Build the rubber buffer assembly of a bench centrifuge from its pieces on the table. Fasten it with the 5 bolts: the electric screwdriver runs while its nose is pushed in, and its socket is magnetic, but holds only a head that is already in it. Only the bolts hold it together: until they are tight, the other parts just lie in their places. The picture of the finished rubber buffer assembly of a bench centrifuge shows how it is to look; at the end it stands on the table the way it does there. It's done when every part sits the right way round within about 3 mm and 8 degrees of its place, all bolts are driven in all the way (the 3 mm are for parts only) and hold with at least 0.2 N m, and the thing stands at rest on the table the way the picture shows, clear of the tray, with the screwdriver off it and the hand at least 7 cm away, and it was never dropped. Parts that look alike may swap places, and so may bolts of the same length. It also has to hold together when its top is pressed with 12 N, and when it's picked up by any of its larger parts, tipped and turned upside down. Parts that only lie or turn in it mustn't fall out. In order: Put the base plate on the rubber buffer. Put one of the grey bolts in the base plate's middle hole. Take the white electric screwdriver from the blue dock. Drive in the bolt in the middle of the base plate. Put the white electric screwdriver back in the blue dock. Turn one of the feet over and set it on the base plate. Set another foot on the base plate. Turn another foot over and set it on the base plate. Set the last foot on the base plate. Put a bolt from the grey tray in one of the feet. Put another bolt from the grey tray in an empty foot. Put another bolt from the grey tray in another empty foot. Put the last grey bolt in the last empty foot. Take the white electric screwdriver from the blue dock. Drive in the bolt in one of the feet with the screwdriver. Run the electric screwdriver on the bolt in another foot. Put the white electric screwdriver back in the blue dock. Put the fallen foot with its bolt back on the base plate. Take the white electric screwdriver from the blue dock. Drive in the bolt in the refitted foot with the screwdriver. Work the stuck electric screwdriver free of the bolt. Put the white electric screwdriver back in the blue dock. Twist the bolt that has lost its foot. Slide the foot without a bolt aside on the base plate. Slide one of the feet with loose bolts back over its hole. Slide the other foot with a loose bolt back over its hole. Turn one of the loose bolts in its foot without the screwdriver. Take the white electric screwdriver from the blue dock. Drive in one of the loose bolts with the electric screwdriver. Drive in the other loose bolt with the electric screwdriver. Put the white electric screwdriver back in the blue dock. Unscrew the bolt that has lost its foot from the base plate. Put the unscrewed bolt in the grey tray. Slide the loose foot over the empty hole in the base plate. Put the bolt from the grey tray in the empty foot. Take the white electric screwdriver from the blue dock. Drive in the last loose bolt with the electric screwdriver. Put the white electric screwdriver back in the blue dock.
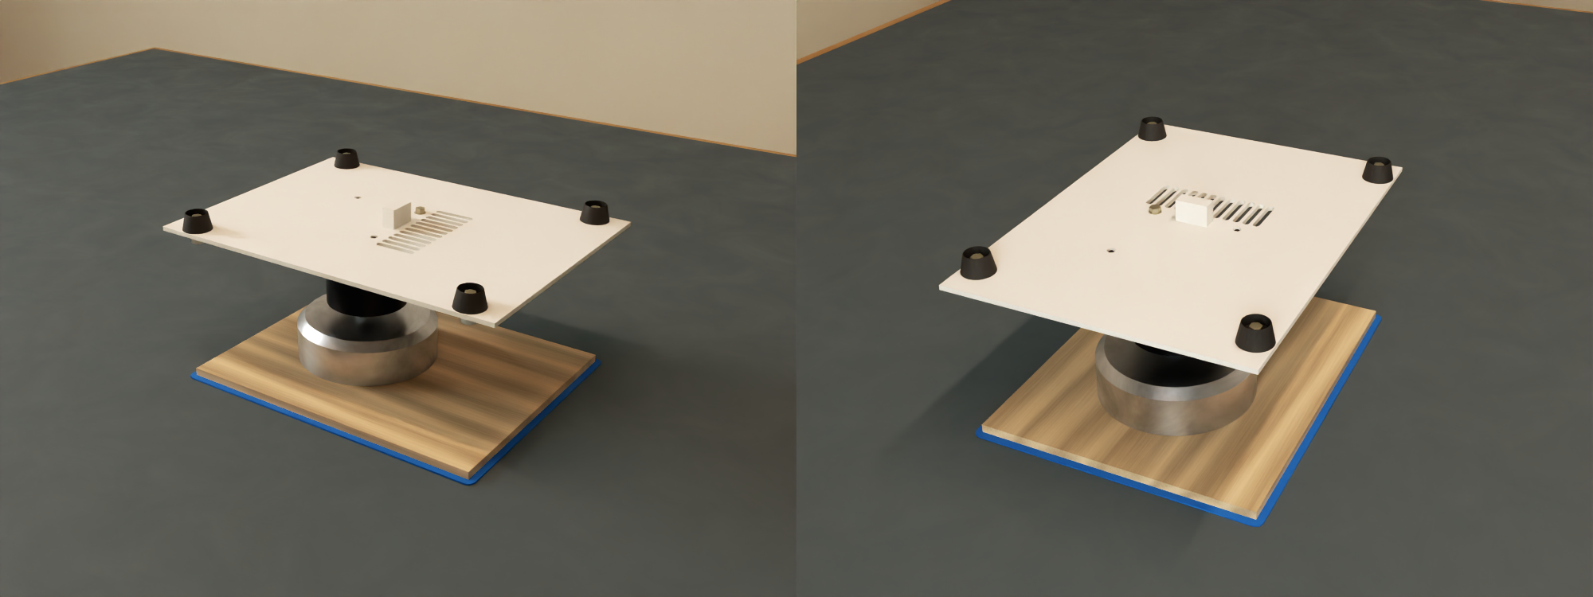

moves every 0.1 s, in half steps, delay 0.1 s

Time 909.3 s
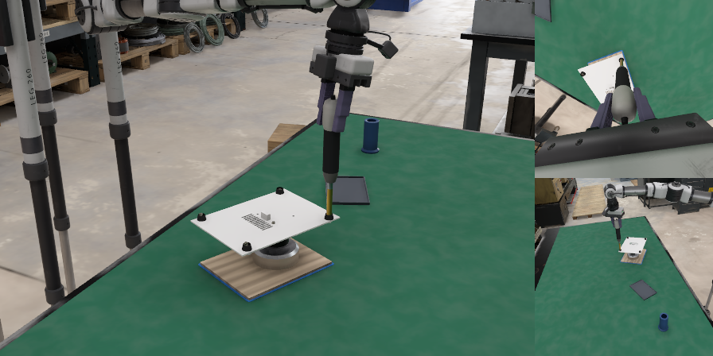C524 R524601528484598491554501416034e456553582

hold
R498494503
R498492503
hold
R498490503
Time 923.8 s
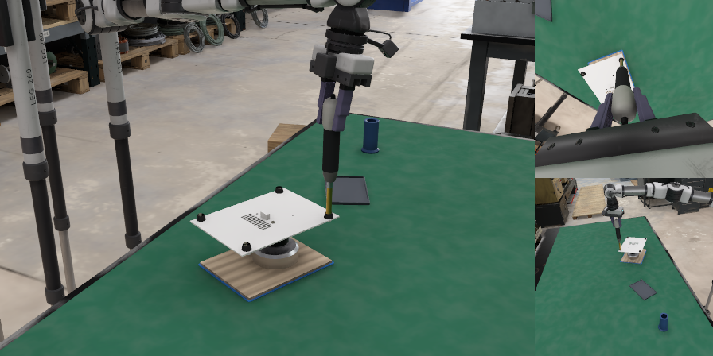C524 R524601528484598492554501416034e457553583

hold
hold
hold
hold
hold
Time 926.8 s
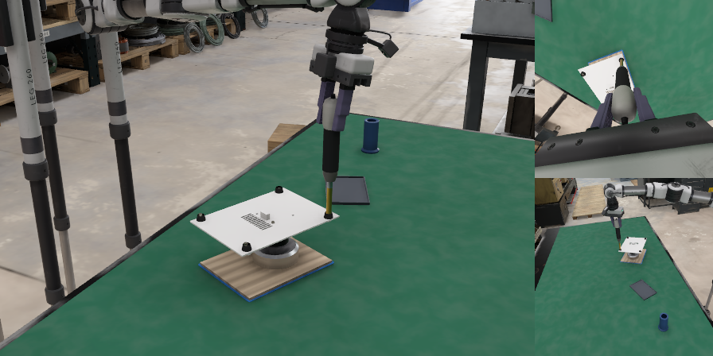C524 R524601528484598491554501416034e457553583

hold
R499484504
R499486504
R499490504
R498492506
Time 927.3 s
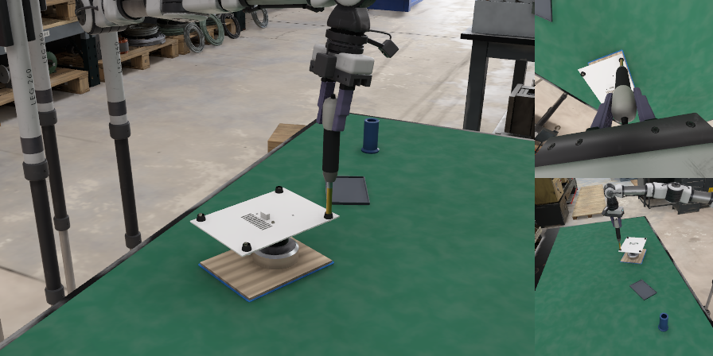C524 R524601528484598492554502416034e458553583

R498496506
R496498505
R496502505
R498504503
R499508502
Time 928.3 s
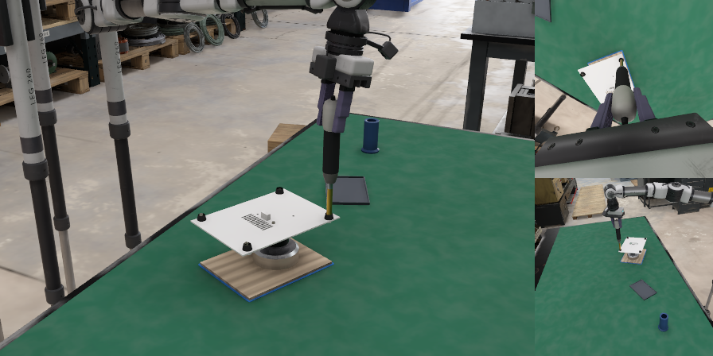C524 R524602528484598491554501416034e457554582

hold
hold
hold
hold
hold
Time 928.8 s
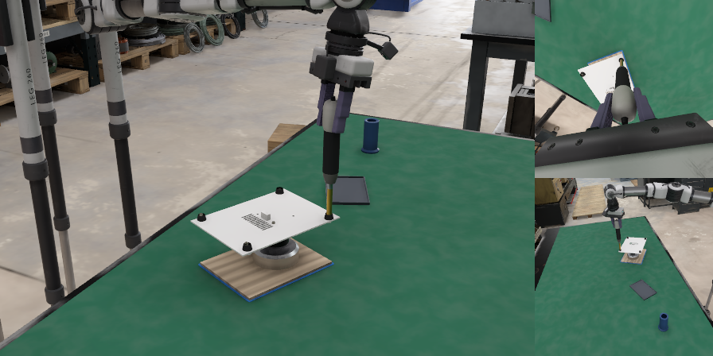C524 R524602528484598491554501416034e457554582

hold
hold
hold
hold
hold
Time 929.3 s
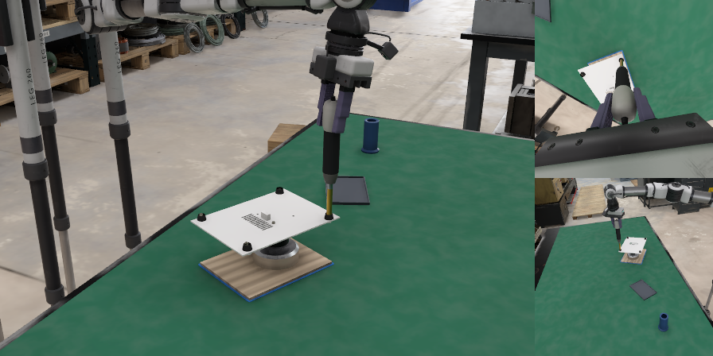C524 R524602528484598491554501416034e457554582

hold
hold
hold
hold
hold
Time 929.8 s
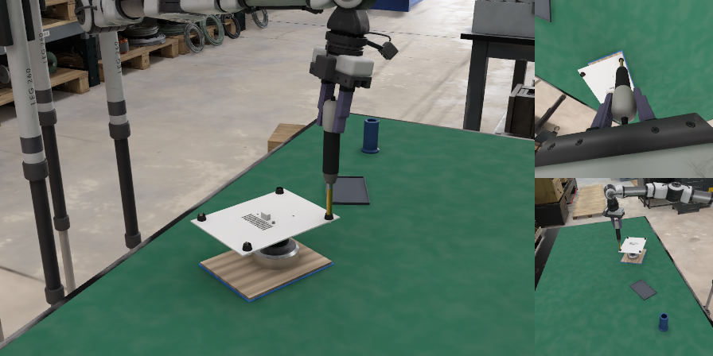C524 R524602528484598491554501416034e457554582

hold
hold
hold
hold
hold
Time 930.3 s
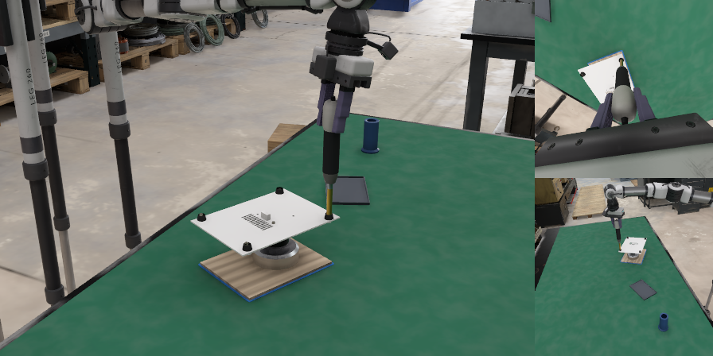C524 R524602528484598491554501416034e457554582

hold
hold
hold
hold
hold
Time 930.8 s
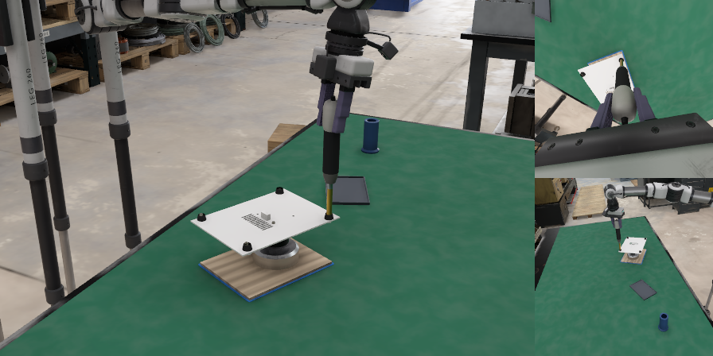C524 R524602528484598491554501416034e457554582

hold
hold
hold
hold
hold
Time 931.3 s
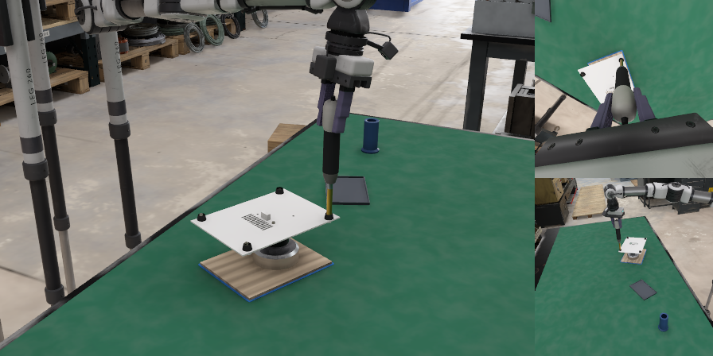C524 R524602528484598491554501416034e457554582

hold
hold
hold
hold
hold
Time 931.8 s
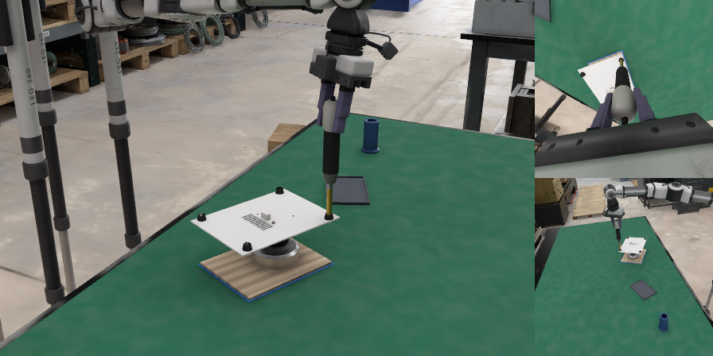C524 R524602528484598491554501416034e457554582

hold
hold
hold
hold
hold
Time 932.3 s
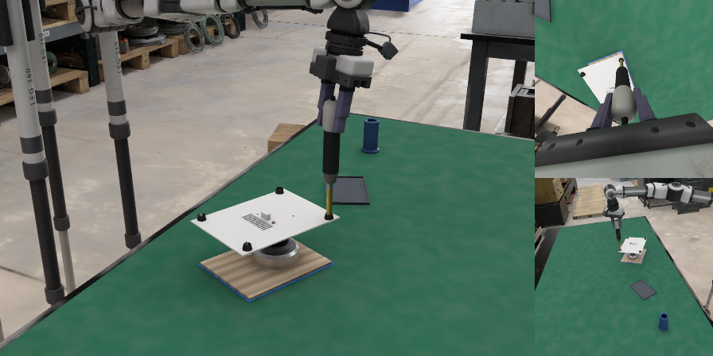C524 R524602528484598491554501416034e457554582

hold
hold
hold
hold
hold
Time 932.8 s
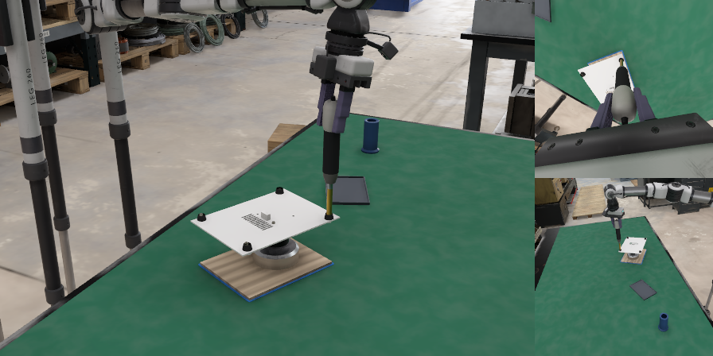C524 R524602528484598491554501416034e457554582

hold
hold
hold
hold
hold
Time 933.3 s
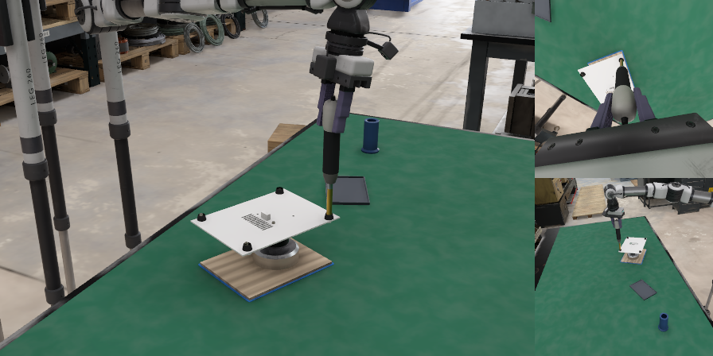C524 R524602528484598491554501416034e457554582

hold
hold
hold
hold
hold
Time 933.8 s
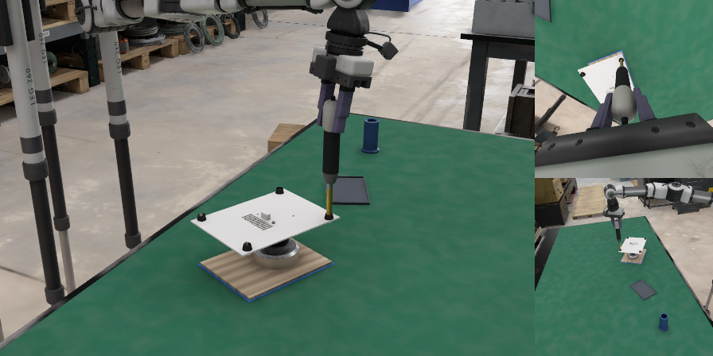C524 R524602528484598491554501416034e457554582

hold
hold
hold
hold
hold
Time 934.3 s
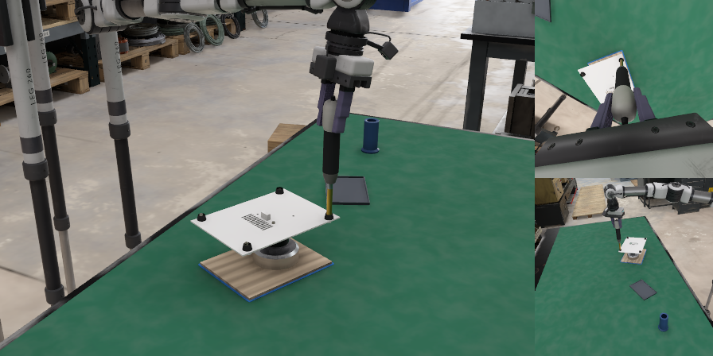C524 R524602528484598491554501416034e457554582

hold
hold
hold
hold
hold
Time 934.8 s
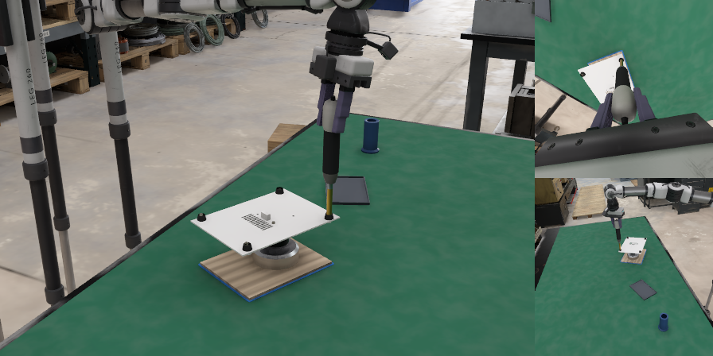C524 R524602528484598491554501416034e457554582

hold
R499508502
R497506500
R497504500
R497502500
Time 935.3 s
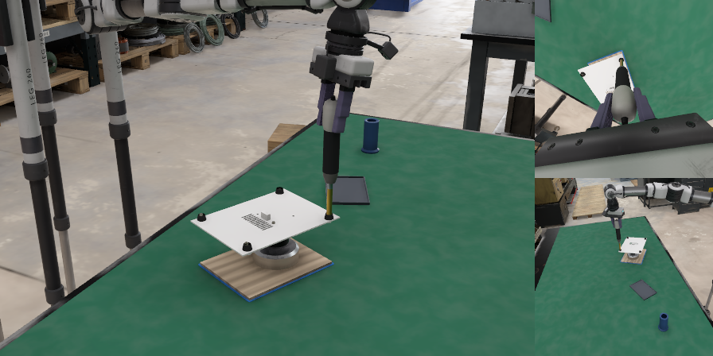C524 R524601528484598491554501416034e457553582

hold
R497502500
hold
R498500503
R498498503
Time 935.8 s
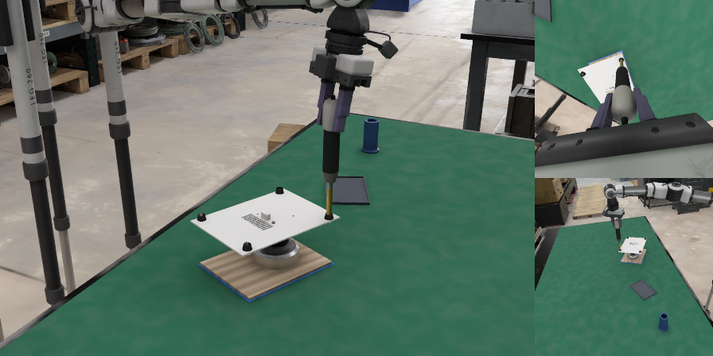C524 R524601528484598491554501416034e457553582

hold
R496496502
R497496500
R497494500
hold
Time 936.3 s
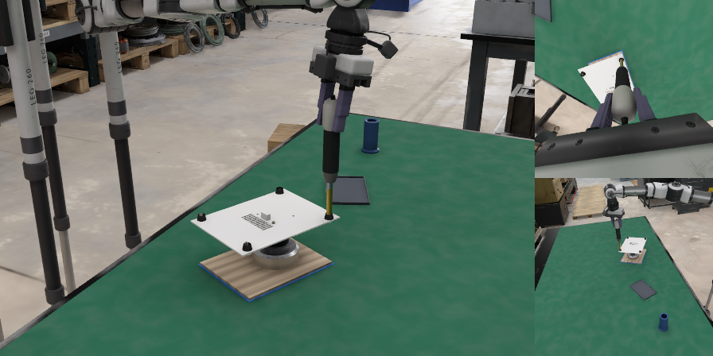C524 R524601528484598491554501416034e457553582

R498492503
hold
R498490503
R498488503
R495486504
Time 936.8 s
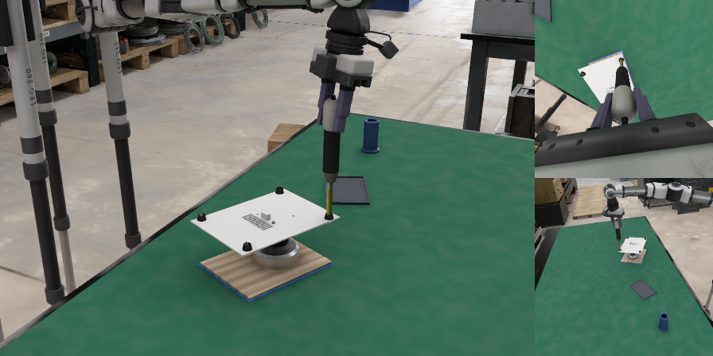C524 R524601528484598491554501416034e457553582

R495482504
hold
hold
R498494503500500500500
hold
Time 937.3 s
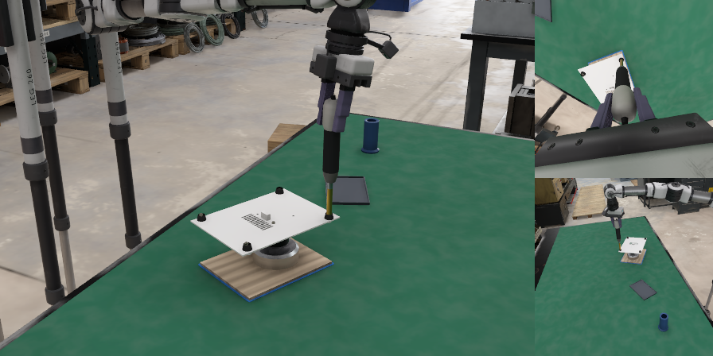C524 R524601528484598491554501416034e456553582

hold
hold
hold
R498494503502500501500
hold
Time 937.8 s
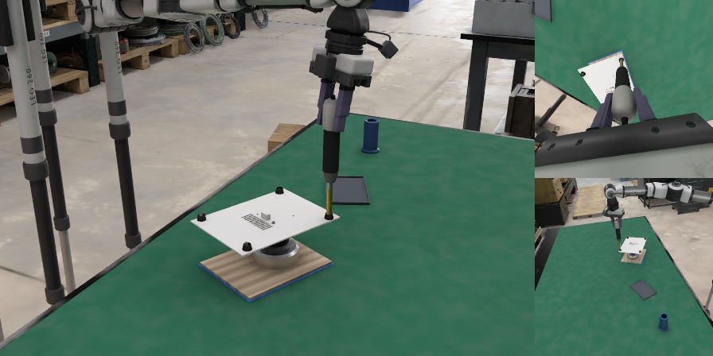C524 R524601528485598491554501416034e456553582

hold
hold
hold
hold
hold
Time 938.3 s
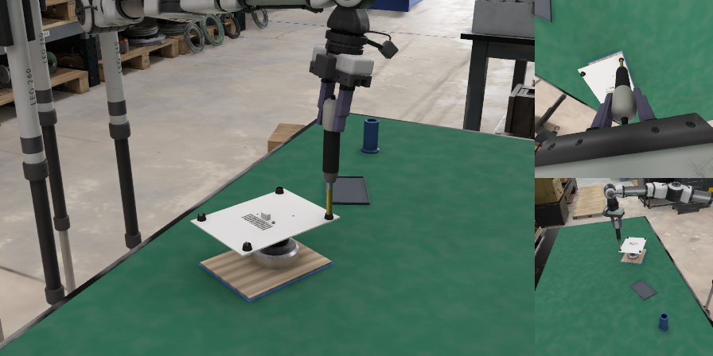C524 R524601528484598491554501416034e456553582

hold
hold
hold
hold
hold
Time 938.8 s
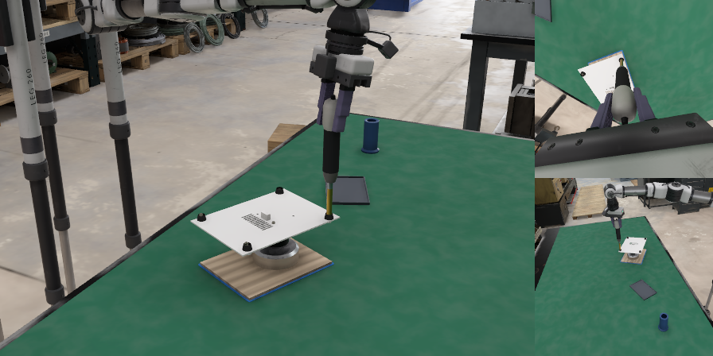C524 R524601528484598491554501416034e456553582

hold
hold
hold
hold
hold
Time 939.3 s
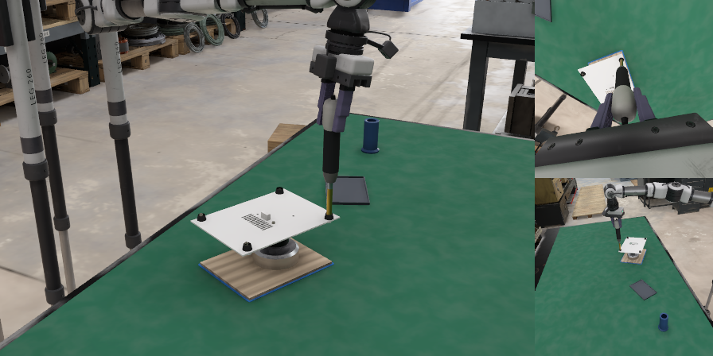C524 R524601528484598491554501416034e456553582

hold
hold
hold
hold
hold
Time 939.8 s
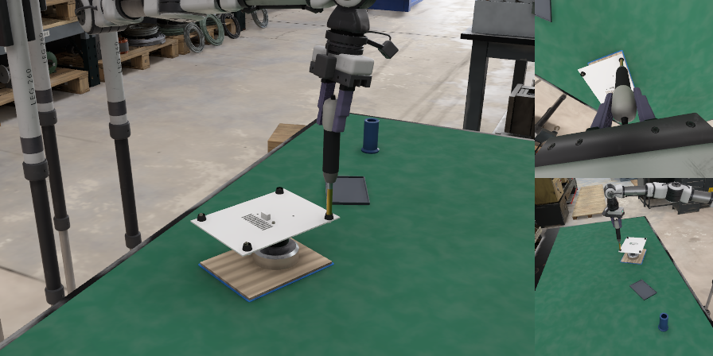C524 R524601528484598491554501416034e456553582

hold
hold
hold
hold
hold
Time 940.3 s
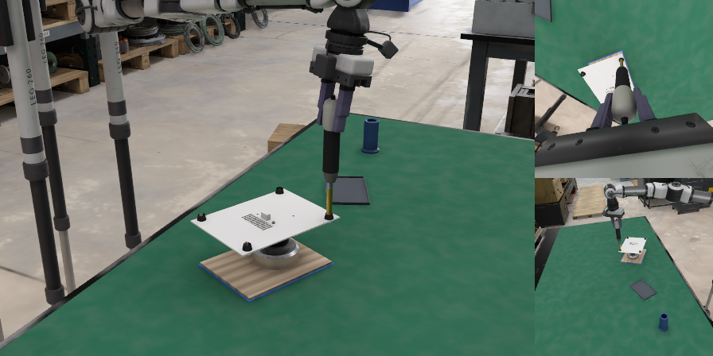C524 R524601528484598491554501416034e456553582

hold
hold
hold
hold
hold
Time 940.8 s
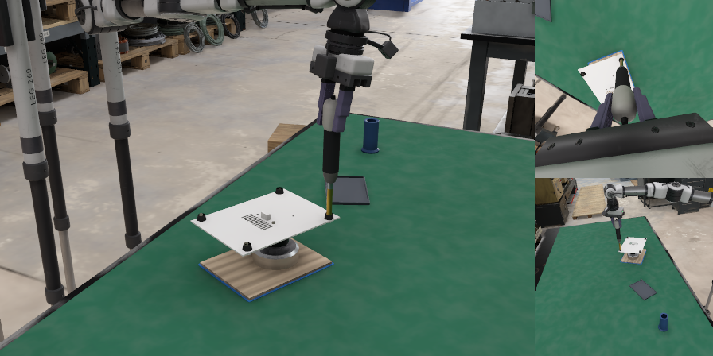C524 R524601528484598491554501416034e456553582

hold
hold
hold
hold
hold
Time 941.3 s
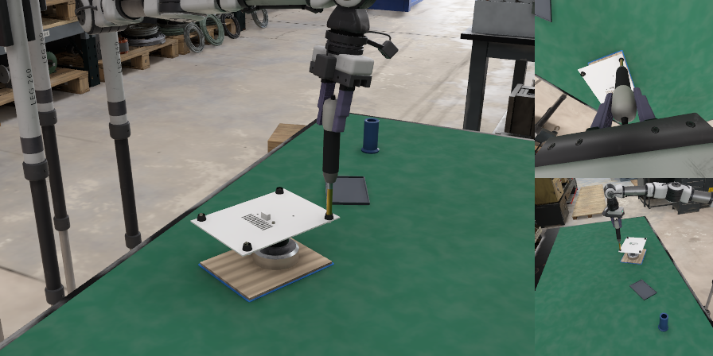C524 R524601528484598491554501416034e456553582

hold
hold
hold
hold
hold
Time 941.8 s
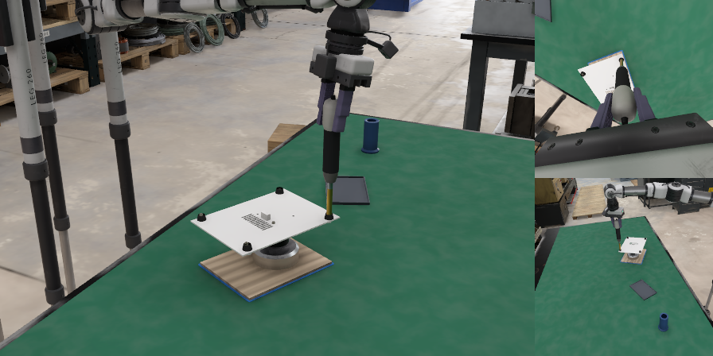C524 R524601528484598491554501416034e456553582

hold
hold
hold
hold
hold
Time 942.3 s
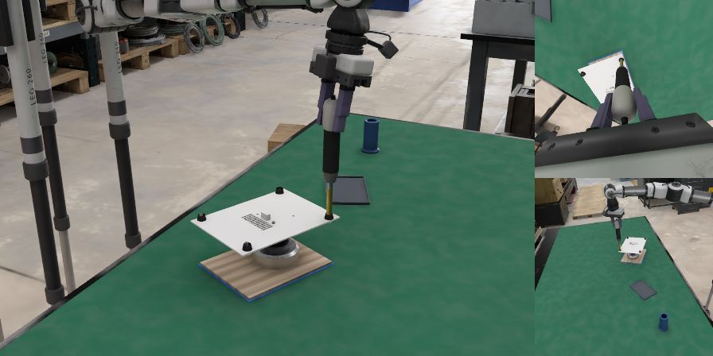C524 R524601528484598491554501416034e456553582

R498494503502496501500
R498492503502488501500
R497492500502478501500
R499492502502468501500
R499490502502462501500
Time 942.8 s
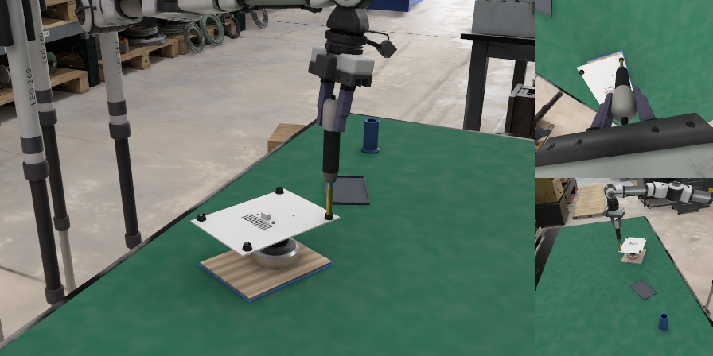C524 R524601528485598489563501422034e454552580

R499490502502460501500
R499490502502460501500
R498488503502460501500
R498488503502464501500
R498488503502472501500
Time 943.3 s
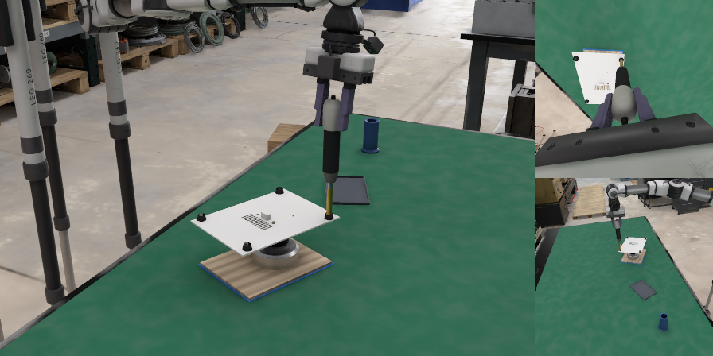C524 R524601528490598485586501448034e448551576

R498488503502482501500
hold
R498488503
hold
hold
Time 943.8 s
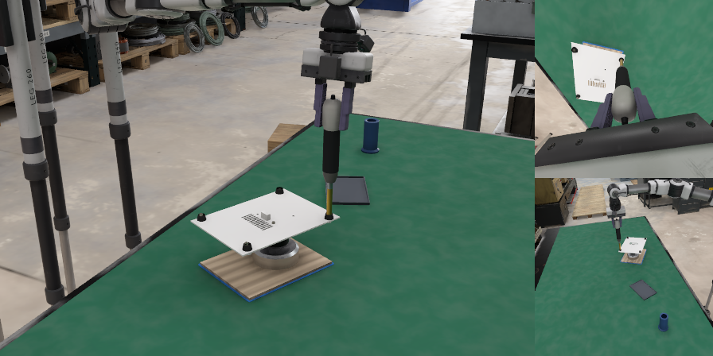C524 R524601528492598484591501458034e447550576

hold
hold
hold
hold
hold
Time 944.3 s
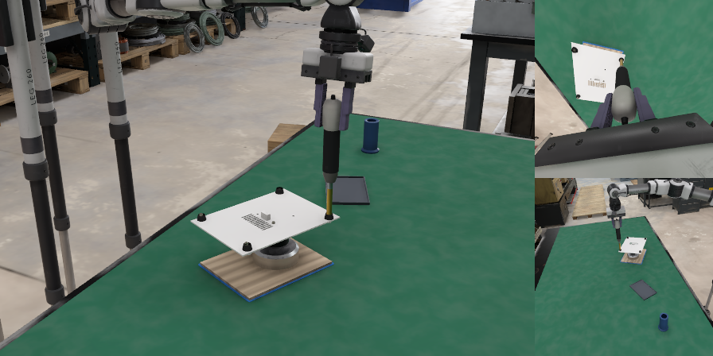C524 R524601528492598484591501458034e447550576

hold
hold
hold
hold
hold
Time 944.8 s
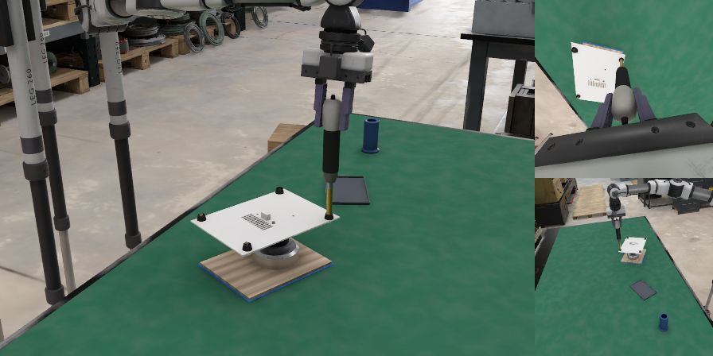C524 R524601528492598484591501458034e447550576

hold
hold
hold
hold
hold
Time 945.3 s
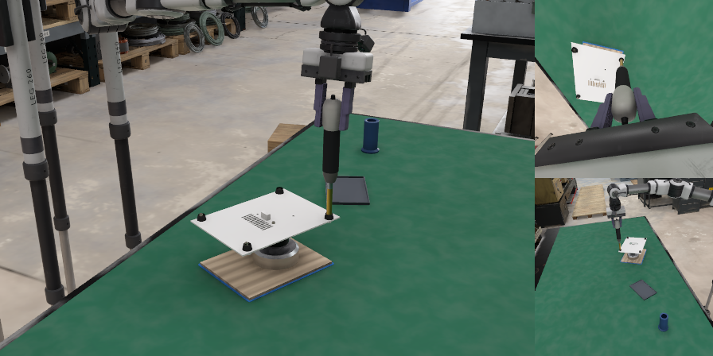C524 R524601528492598484591501458034e447550576

hold
hold
hold
hold
hold
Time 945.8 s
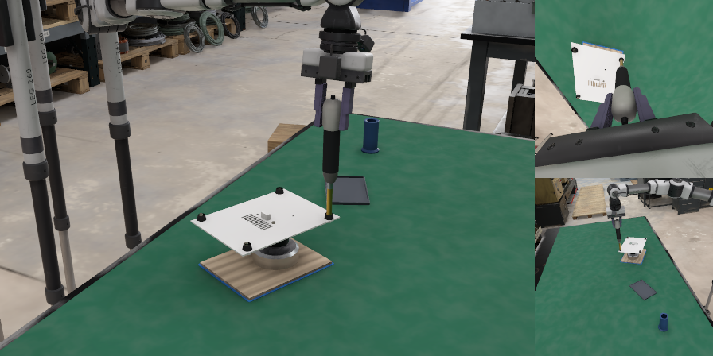C524 R524601528492598484591501458034e447550576

hold
hold
hold
hold
hold
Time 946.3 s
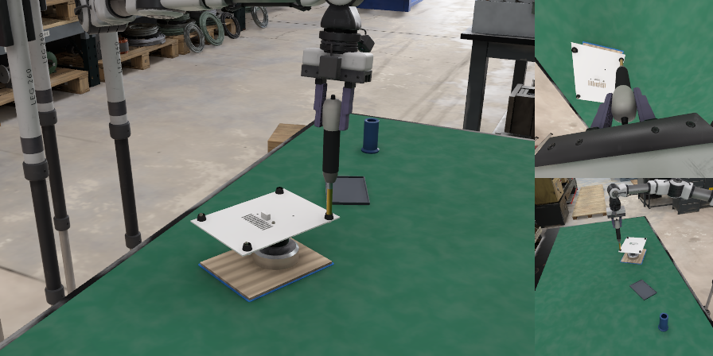C524 R524601528492598484591501458034e447550576

hold
hold
hold
hold
hold
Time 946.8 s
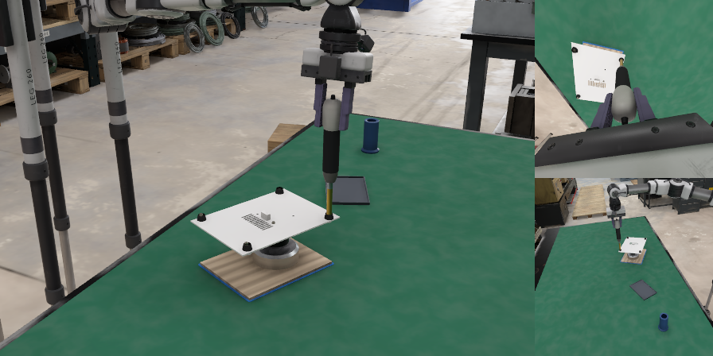C524 R524601528492598484591501458034e447550576

hold
hold
hold
hold
hold
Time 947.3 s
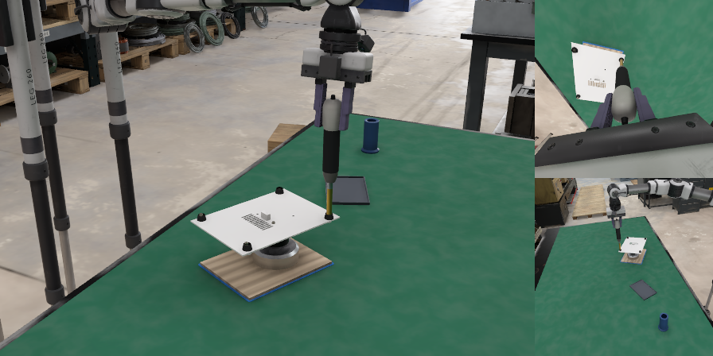C524 R524601528492598484591501458034e447550576

hold
hold
hold
hold
hold
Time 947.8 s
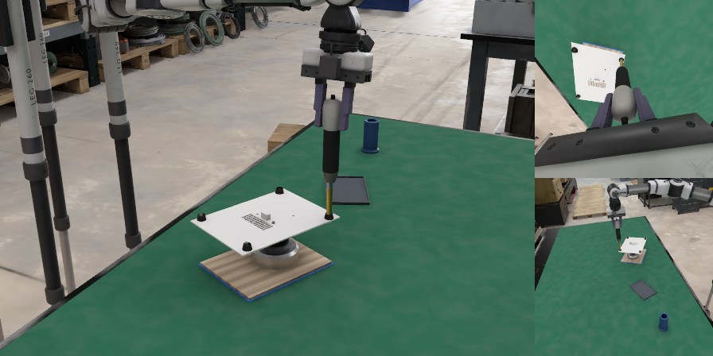C524 R524601528492598484591501458034e447550576

hold
hold
hold
hold
hold
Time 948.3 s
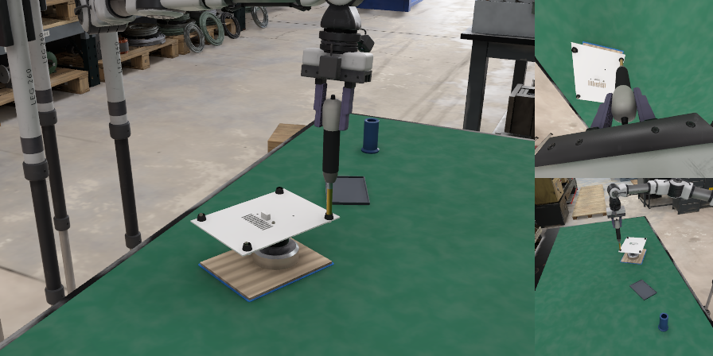C524 R524601528492598484591501458034e447550576

hold
hold
hold
hold
R496488502
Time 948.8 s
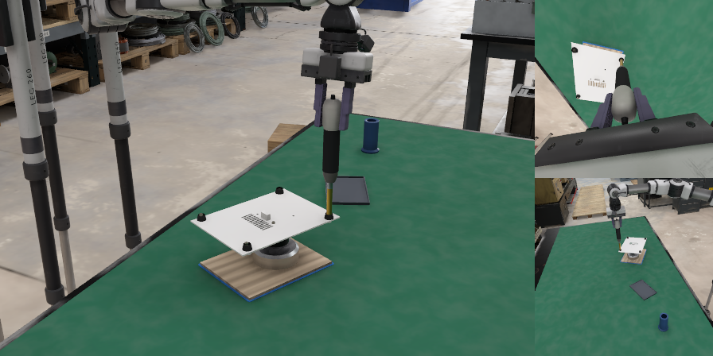C524 R524601528492598484591501458034e447550576

R496488502502502501500
R497490500503504502500
R497490500503506502500
R500488503502506504500
R501488506499506504500
